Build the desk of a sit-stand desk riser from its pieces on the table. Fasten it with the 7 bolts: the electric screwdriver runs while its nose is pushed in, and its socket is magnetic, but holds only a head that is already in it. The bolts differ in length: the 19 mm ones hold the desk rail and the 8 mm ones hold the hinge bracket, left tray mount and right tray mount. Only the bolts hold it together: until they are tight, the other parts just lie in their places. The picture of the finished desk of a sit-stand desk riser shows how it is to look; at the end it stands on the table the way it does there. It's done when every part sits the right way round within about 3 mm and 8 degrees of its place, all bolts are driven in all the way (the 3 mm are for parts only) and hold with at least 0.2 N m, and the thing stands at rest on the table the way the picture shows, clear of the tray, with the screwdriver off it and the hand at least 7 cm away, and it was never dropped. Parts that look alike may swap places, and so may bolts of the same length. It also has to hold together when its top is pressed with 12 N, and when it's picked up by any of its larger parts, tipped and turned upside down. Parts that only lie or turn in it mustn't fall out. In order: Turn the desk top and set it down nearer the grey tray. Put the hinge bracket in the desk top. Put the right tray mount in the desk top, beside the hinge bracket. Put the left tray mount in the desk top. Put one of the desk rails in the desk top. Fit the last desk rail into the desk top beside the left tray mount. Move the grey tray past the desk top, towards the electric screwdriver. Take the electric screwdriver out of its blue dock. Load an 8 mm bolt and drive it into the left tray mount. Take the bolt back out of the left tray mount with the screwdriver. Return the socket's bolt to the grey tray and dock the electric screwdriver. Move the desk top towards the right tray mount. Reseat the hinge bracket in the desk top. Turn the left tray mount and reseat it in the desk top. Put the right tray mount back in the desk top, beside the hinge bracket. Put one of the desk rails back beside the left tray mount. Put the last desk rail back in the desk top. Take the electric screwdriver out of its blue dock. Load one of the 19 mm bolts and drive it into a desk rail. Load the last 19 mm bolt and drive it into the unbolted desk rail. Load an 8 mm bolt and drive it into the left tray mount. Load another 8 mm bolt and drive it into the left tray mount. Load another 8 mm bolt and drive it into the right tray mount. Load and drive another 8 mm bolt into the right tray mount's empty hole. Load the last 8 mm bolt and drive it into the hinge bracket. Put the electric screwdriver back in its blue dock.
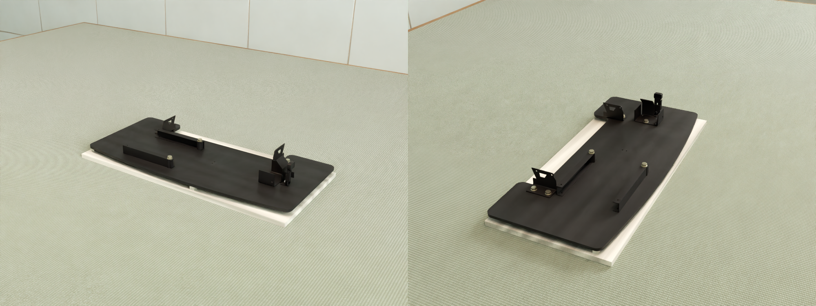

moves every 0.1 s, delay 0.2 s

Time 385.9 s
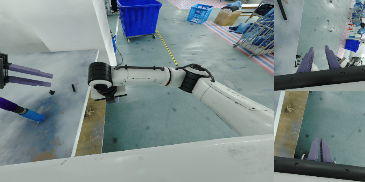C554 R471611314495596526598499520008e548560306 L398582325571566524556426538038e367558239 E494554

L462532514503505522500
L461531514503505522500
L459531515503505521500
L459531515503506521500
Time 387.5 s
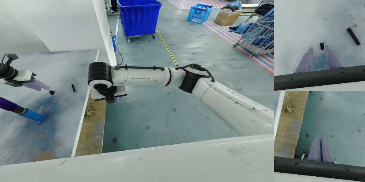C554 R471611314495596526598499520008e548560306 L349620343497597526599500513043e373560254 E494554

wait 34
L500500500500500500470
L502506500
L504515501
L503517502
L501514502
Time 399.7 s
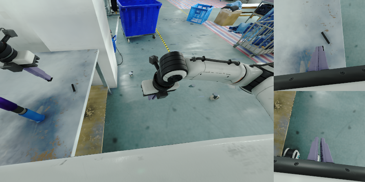C554 R521604315495596526598500520008e596554300 L379593341497596526599500514000e371555254 E494554

R545495502 L546488496499499500500e508499515
R544495502 L547493496e507494514
R545496502 L548496496e505489513
R546497501 L549498496500500499500e506489514
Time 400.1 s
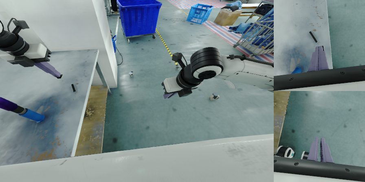C554 R539602316495596526598500520008e616550286 L396587339496596526599500515000e374555259 E494554

R546496501 L548499496e508491517
R544494502 L548500496500500499500e511493519
R535495502 L547500496500499499500e514492520
R525497501 L547499495e515487521
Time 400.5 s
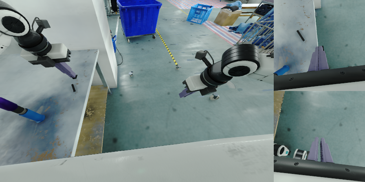C554 R559601316495596526598500520008e630543266 L418586337496596526599500515000e377550266 E494554

R515500500 L547499495e517485522
L547498496e520484524
L548497497e524485525
L547497497500499499500e527484524
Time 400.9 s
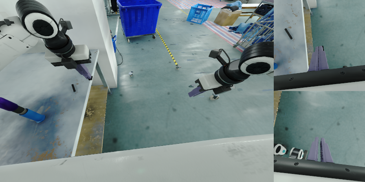C554 R571600317495596526598500520008e634538254 L441585335496596526599500516000e384546276 E494554

R500499500 L547497497e529483523
Re500499500 L548499496e531483522
L547502496499500500500
L546505495
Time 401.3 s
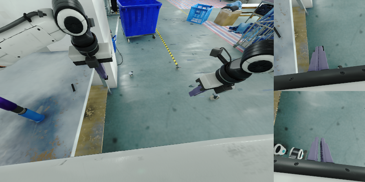C554 R571598317495596526598499520008e634538255 L462583333495596526598500518000e396537287 E494554

L544512495500499499500
L542516496e533504512
Re500500500 L540522496
L539527497e532512508
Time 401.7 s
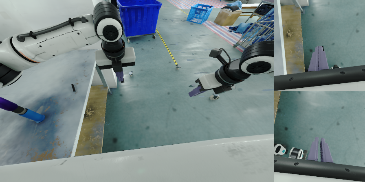C554 R571600317495596526598499520008e634539255 L482588331495597525598500519000e412537295 E494554

L537532498
L537531498
L535534496
L534532497501499500500
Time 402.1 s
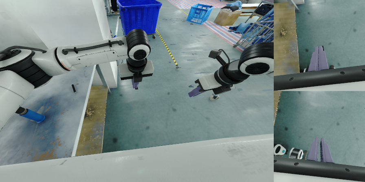C554 R571600317495596526598499520008e634538254 L497599330495597525598500519000e427542298 E494554

L528526497
L519518497
L510510499
L504504500
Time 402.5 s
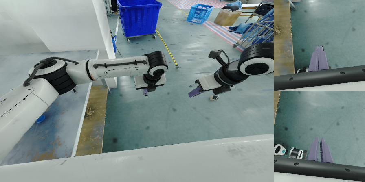C554 R571600317495596526598499520008e634538254 L513614328494597526598501520000e441549298 E494554

hold
hold
hold
hold
B499500500
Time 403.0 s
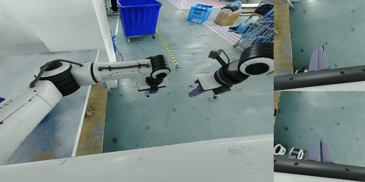C554 R571600317495596526598499520008e634538254 L515615328495596526598500520000e444551298 E494554

B494500500
B484500500
B471500499
B460500499
B451500499
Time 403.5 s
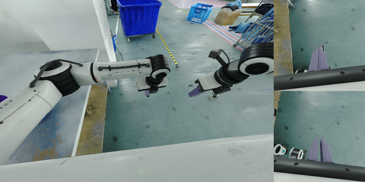C554 R571600317495597526598500520008e634538255 L515616328495597526598500520000e444551299 E494554

B444500499
B440500499
B437500499
R501500499 B436500499
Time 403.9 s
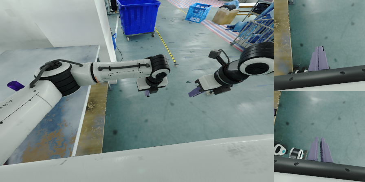C554 R571600317495597526598499520008e634538258 L514615328495596526598500520000e443551301 E494554

B438500499
B442500499
B448500499
B456500499
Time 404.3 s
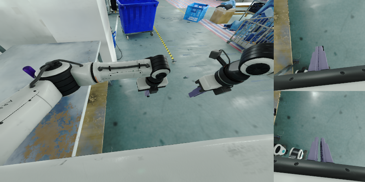C554 R571600317495596526598499520008e634538258 L514615328495596526598500520000e443551302 E494554

R499500501 B466500499
B477500499
B489500500
B498500502
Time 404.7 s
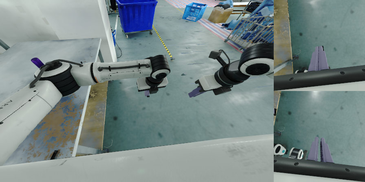C554 R571600317495596526598499520008e634538256 L514615328495596526598500520000e443551300 E494554

R497501503 L497501501 B501500506
R495501504500499500500 L494501501499499500500 B500500512
R492500505500498500500 L491500500500498500500 B499500519
R490499506500497500500 L490500500500497500500e491497501 B499500525
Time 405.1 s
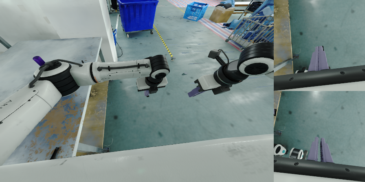C554 R570600317495596526598500520008e634539254 L514615328495596526598500520000e444551298 E494554

R490500507500497500500 L489500501500497500500 B500500531
R491500506500497500500 L489499502500497500500 B500500536
R491499505500497500500 L490500501500497500500 B500500542
R491499505500498500500 L490500500500498500500 B500500547
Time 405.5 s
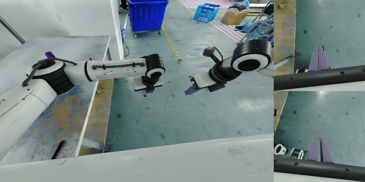C554 R566600320494596526597500524008e633540258 L509615328494596526597500524000e441549299 E494554

R490500506500498500500 L490500500500498500500 B500500552
R491500506500498500500 L491500501500498500500 B500500557
R491500504500498500500 L491500500500498500500 B500500562
R492500504500498500500 L491500500500497500500 B500500565
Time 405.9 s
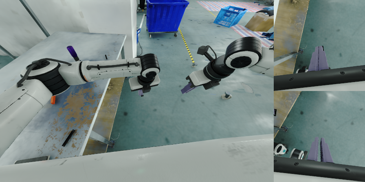C554 R563600322493597525596500527008e630542265 L505615329493596526596500527000e436550298 E494554

R493500504501498500500 L492500500 B500500569
R494500503501498500500 L493500500500498500500 B500500572
R493500503500498500500 L494500500 B500500575
R494500503 L495500500500499500500 B500500578
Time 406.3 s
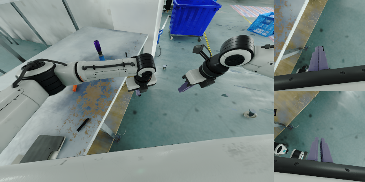C554 R559600324492596525595500531008e630543265 L501615329492596525595500531000e435550300 E494554

R495500502500499500500 L495500500 B500500580
R496500502 L495500500500499501500 B500500582
R497500502500499500500 L496500499 B500500583
R498500501 L497500500500499500500 B500500583
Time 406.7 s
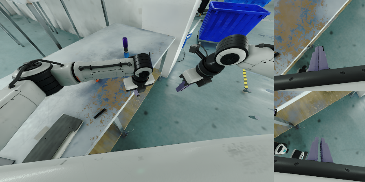C554 R556600325491597525594500533008e629544267 L499615329492596525595499532000e433550300 E494554

R498500500 L498500500 B500500583
B500500583
B500500583
B500500582
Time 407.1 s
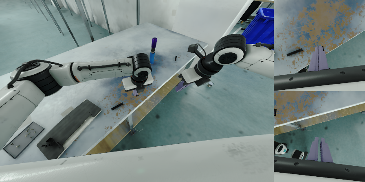C554 R556600326491597524594500534008e626545272 L498615329492596525594500533000e430550297 E494554

R501499500 L501500500 B500500580
R503499499 L503500500 B500500577
R504500498501501500500 L504500500 B500500575
R504500498 L504500500500501500500 B500500572
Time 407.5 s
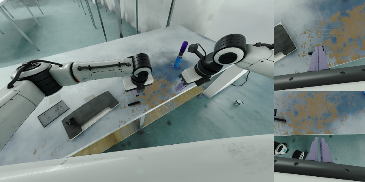C554 R556600326491597524594500534008e626545272 L498615329492596525594499533000e430550297 E494554

R504500498500501500500 L504500500 B500500569
R505500497500501500500 L505500500500502500500 B500500565
R506500497500502500500 L506500500 B500500561
R507500497500502500500 L507500500500502500500 B500500557
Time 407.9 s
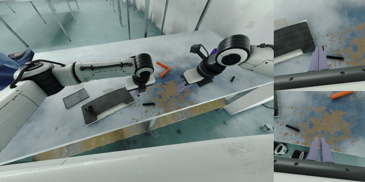C554 R558600325492596525595500532008e629544267 L500615329492596525595499532000e433551299 E494554

R507500496500502500500 L508500500 B500500552
R508500495500502500500 L508500500500502500500 B500500547
R508500495500502500500 L509500500500502500500 B500500542
R509500495500502500500 L509500500500502500500 B500500536
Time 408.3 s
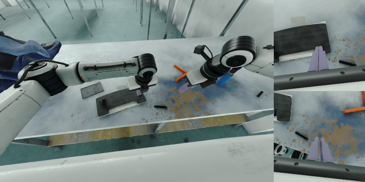C554 R560600323492596525595500530008e629543268 L503615329493596525596499530000e434551298 E494554

R509500495500502500500 L510500499500503500500 B500500530
R510500495500503500500 L510500499500503500500 B500500524
R509500494500503500500 L510500499500502500500 B500500519
R510500494500502500500 L510500500500502500500 B500500513
